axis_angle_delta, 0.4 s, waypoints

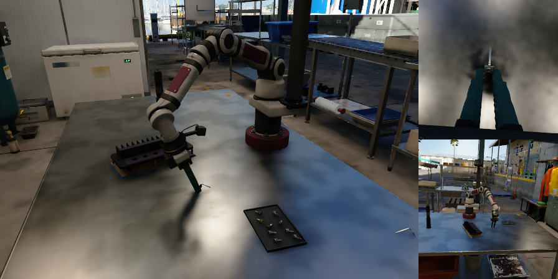R 354 251 14, -35 -1 -94, -3 100 0, 13. Camera 518 965 480, -25 -88 -40, -96 29 -2

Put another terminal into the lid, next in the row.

position: 0.4 -0.9 2.1; rotation: 0.80 0.33 -0.49 0.5; gripper: 1.0
